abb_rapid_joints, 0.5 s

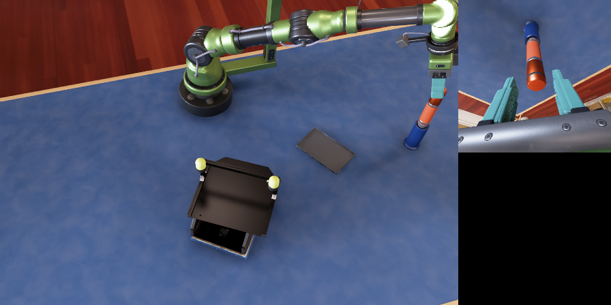R joints -52 59 36 20 -67 106 -28, 333 539 250, 15 24 -96, -85 53 0, 52. Camera 962 -178 1086, -55 15 -82, 26 97 0
MoveAbsJ [-52.0,58.7,35.8,20.1,-66.6,106.4,-27.9], vmax, fine, tool0;
g_MoveTo 51.6;

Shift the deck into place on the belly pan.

MoveAbsJ [-48.9,55.0,36.1,27.4,-65.5,103.8,-21.0], vmax, fine, tool0;
